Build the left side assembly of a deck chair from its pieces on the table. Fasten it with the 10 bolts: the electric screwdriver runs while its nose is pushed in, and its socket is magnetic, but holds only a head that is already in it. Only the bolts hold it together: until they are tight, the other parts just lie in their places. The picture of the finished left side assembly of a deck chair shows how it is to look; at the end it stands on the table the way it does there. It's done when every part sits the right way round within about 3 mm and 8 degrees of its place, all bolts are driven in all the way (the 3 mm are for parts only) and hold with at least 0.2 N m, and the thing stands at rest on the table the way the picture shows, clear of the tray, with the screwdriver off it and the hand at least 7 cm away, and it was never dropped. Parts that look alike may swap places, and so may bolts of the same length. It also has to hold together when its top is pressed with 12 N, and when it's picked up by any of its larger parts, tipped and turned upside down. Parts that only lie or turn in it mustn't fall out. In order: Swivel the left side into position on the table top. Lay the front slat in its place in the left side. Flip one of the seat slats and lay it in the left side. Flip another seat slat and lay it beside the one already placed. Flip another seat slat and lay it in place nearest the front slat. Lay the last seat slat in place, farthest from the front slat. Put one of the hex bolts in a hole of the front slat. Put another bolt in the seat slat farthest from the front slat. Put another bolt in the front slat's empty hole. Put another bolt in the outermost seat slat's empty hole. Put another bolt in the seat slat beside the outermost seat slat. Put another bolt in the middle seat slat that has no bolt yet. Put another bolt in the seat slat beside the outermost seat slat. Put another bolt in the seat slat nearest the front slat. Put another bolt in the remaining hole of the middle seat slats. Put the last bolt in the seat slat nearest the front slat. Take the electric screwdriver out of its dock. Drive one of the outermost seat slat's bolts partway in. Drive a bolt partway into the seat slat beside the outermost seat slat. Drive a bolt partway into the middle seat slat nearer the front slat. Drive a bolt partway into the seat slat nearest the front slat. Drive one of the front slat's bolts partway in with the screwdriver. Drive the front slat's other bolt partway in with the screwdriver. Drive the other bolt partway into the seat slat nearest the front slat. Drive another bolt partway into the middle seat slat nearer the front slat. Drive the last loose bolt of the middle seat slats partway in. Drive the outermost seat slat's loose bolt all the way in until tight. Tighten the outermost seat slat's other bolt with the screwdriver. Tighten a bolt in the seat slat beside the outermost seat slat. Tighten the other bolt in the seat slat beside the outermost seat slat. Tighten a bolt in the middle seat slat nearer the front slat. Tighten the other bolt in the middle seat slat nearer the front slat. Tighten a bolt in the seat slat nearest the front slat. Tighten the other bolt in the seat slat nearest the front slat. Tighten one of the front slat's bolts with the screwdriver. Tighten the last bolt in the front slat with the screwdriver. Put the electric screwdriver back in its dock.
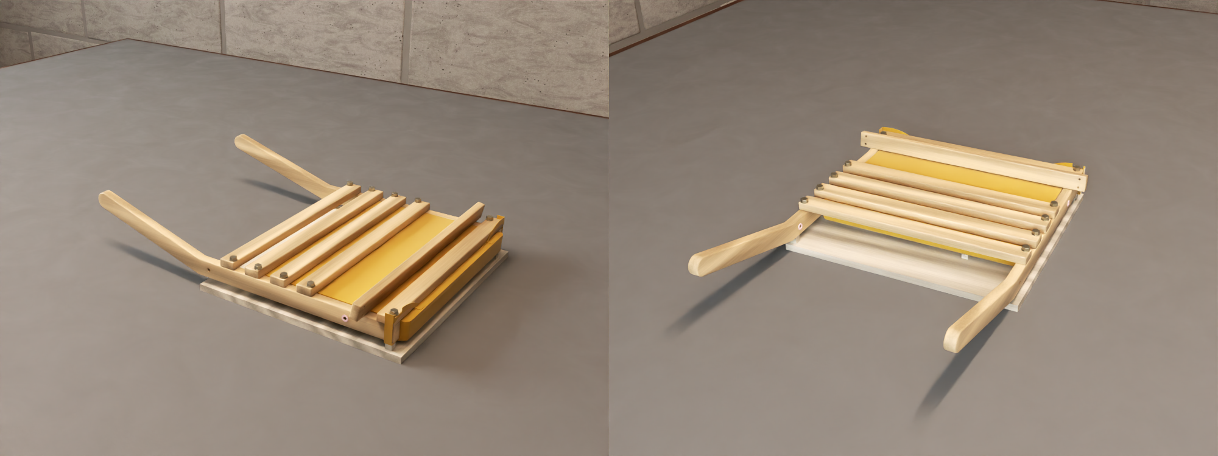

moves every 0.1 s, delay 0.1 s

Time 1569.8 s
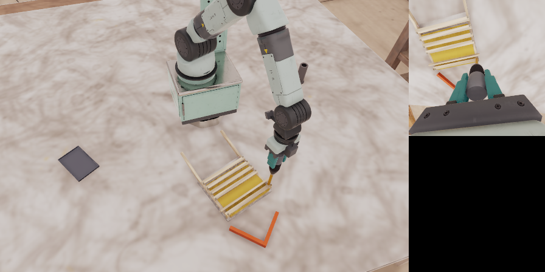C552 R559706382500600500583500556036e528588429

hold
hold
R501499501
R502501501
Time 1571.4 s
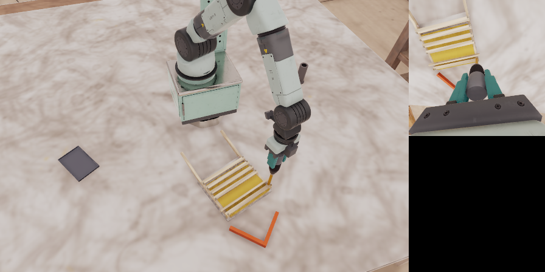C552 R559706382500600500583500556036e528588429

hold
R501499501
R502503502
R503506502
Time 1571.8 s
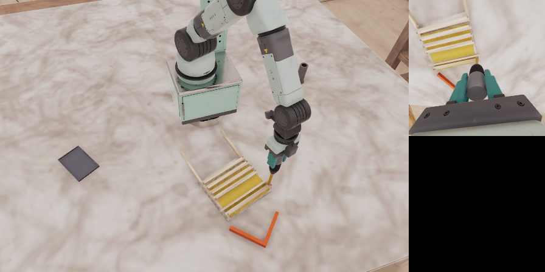C552 R559706382500600499583500556036e528588429

R501502501
R498496500
R498497500
R499498499
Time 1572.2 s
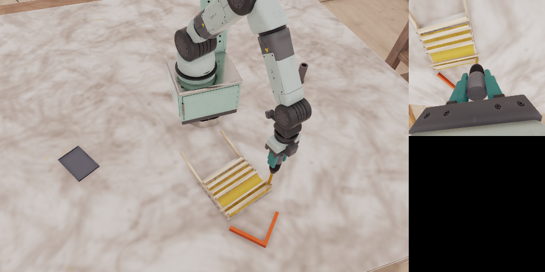C552 R559706382500600500583500556036e528588429

hold
hold
hold
hold
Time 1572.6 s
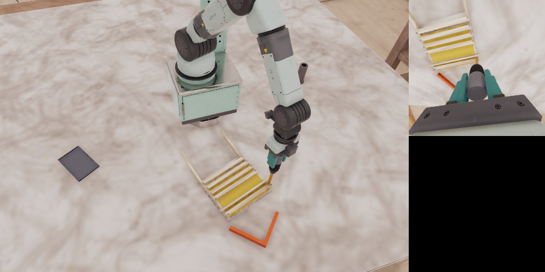C552 R559706382500600500583500556036e528588429

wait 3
R501499501
R502502502
R503506502
R502505501
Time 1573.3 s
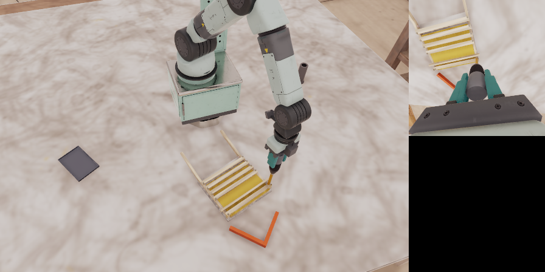C552 R559706382500600499583501556036e529588430

R499499499
R498497499
hold
R500498500
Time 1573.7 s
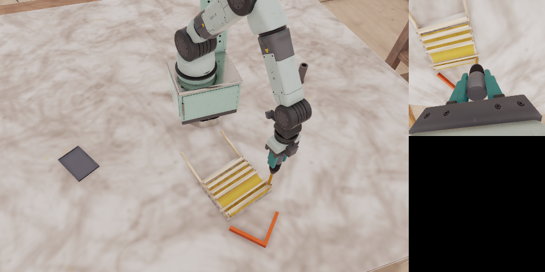C552 R559706382500600500583500556036e528588429

hold
hold
hold
hold
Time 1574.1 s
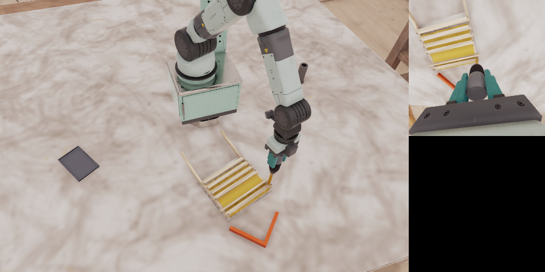C552 R559706382500600500583500556036e528588429

R500499500
hold
R501500500
R502502501
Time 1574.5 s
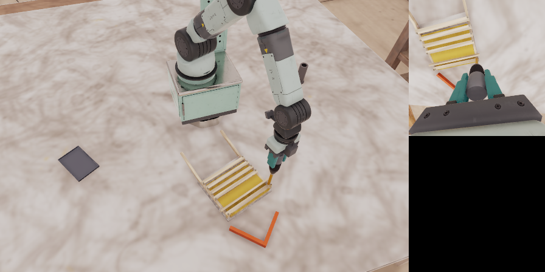C552 R559706382500600500583500556036e528588430

R503506502
R503507502
R500501500
R498497500
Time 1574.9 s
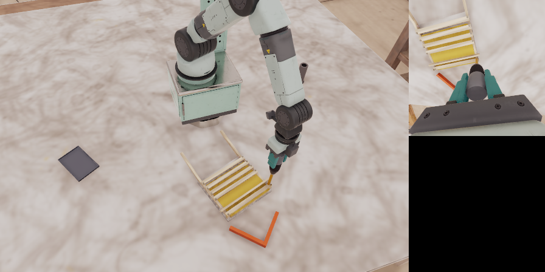C552 R560707382499600499583502556036e530589430

R498498500
hold
hold
hold
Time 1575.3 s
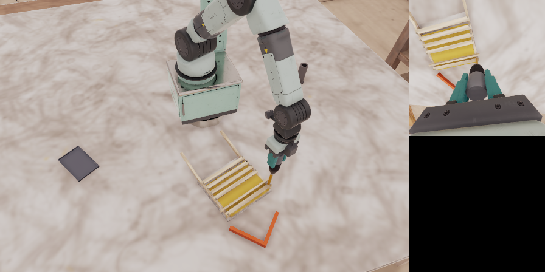C552 R559706382500600499583500556036e528588430

hold
hold
hold
hold
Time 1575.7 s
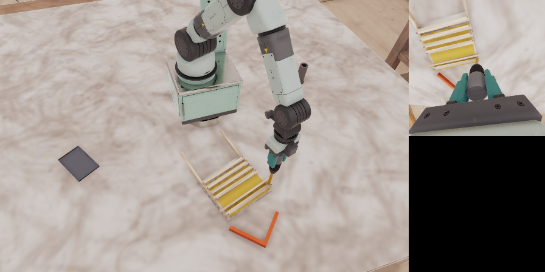C552 R559706382500600499583500556036e528588430

R501500500
R502500501
R503504502
R504507502
R502502501
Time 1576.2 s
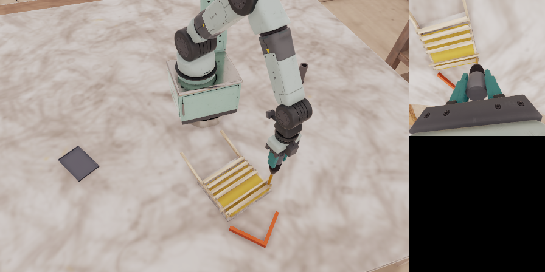C552 R560707383498600499583502556036e530589430

R499496500
R499497500
hold
hold
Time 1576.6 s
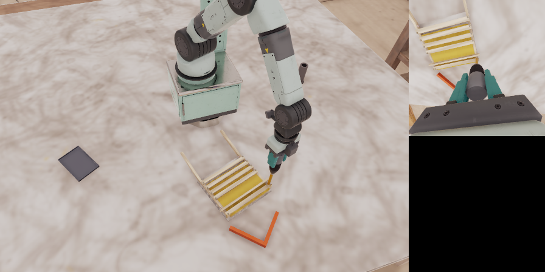C552 R559706382500600499583501556036e529588430

hold
hold
hold
hold
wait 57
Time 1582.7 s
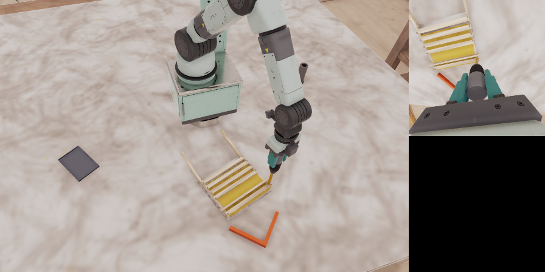C552 R559706382500600499583501556036e529588430

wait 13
Re494500496
hold
R500498500e492500495
R500497500
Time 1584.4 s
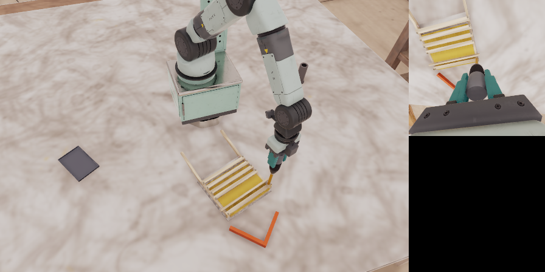C552 R559706382500600499583501556036e528588429

R501497502498500500500
R503497506495500501500
R504498510493500502500
R504498511491500503500
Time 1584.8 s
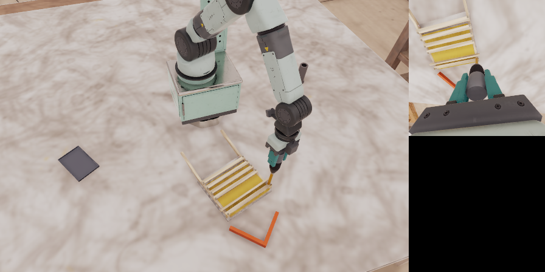C552 R560706384498600494583505556036e529586433

R504499512491500503500
R504499511492500503500
R504500511493500503500
R504501511492500503500
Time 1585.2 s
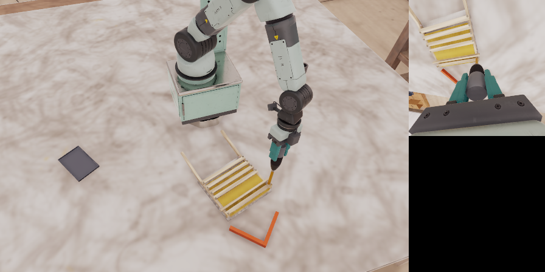C552 R561706388494598482583515554036e534585440

R504502511492500504500
R504501510492500504500
R504501510492500503500
R503501510492500503500
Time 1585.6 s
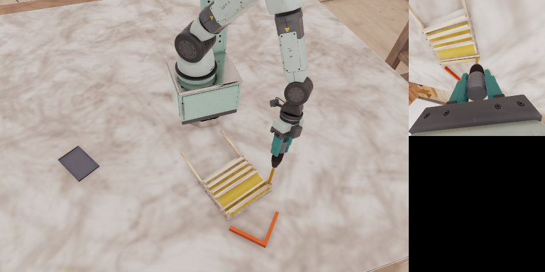C552 R563707393489595471582525552036e543586450

R502500507494500502500
R501499503
R501495500
R501491500500500501500
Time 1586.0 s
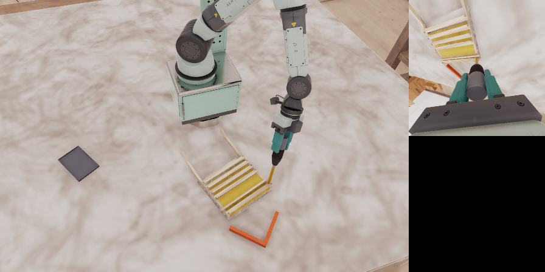C552 R564708396487592464581531550036e548587458

R503484507
R507478516501500500500
R512481528502500499500
R515489538503500499500
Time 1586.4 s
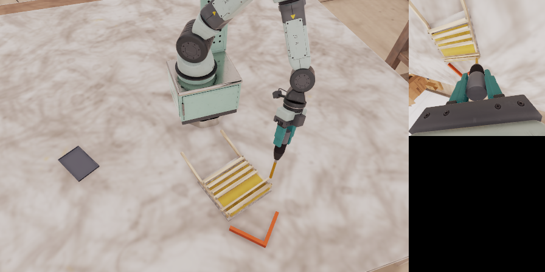C552 R566701399486592464581531550036e544583461

R517492544503500499500
R518492546503500499500
R519492547504500498500
R518493545504500498500
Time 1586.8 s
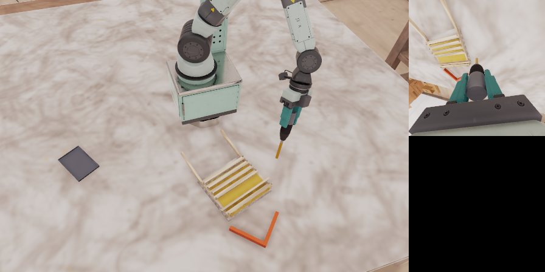C552 R574697421488594469581527552036e539578472

R517494545504500499500
R516494544503500499500
R517494545503500498500e494497505
R518494546504500499500e495497497
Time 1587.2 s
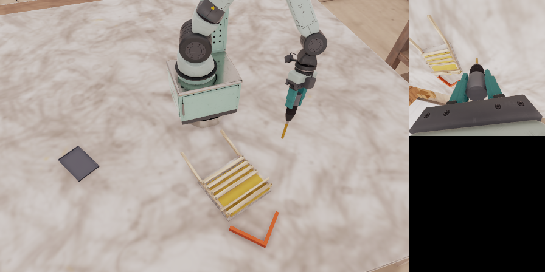C552 R581694440490596474582522553036e537577477

R518493545504500499500e498499497
R519492545504500498500e500500501
R519492545504500498500e502501501
R519492545504500498500e504502500
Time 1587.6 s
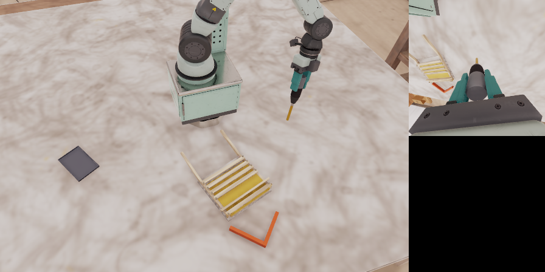C552 R588692458492597479582518554036e536576477

R519493544503500498500
R519494544503500499500e509505505
R519494547504500499500
R519494546504500498500e511507504
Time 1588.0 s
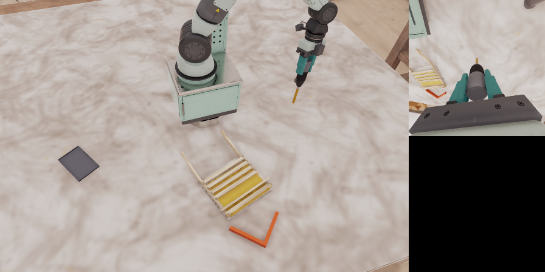C552 R598689481494599485583513555036e540579479

R518494546504500498500
R517494545504500499500e513509506
R517494546504499499500
R517494545503500498500e513510509
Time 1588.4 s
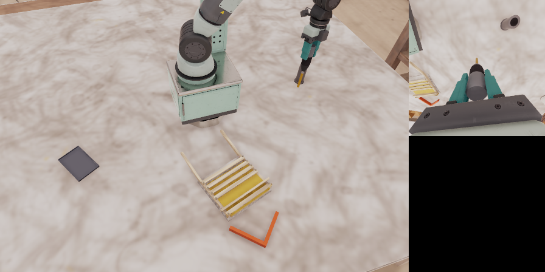C552 R604687499496599490583509555036e544581481

R517494546503500498500
R518494546504500498500
R518493545504500498500
R517494543503500498500
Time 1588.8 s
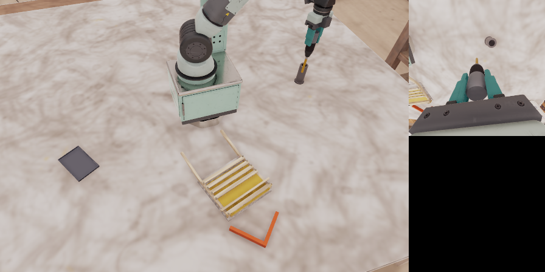C552 R612684519498600495583504556036e550587487

R514501535503500499500
R510509522
R505509510501500499500
hold
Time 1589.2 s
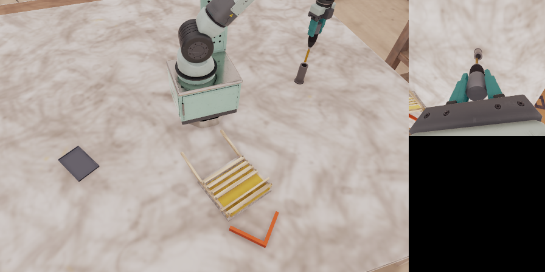C552 R618685534500600499583501556036e556593493

R500499500
R500499500
hold
hold
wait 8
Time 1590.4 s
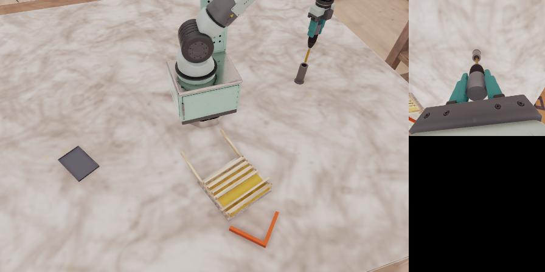C552 R618686535501600499583500556036e556593494

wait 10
R500504499
R500511498
R500519498
R500524499501500500500
R499530500
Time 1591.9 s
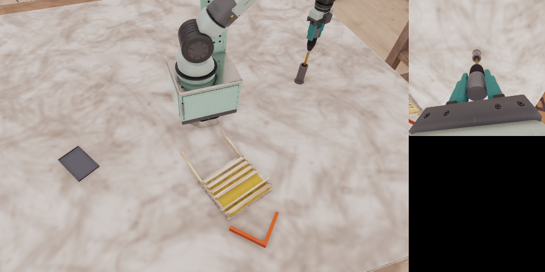C552 R618691534501600499583500556036e558595494

R499532500
R500529501
R501527500
R500520500
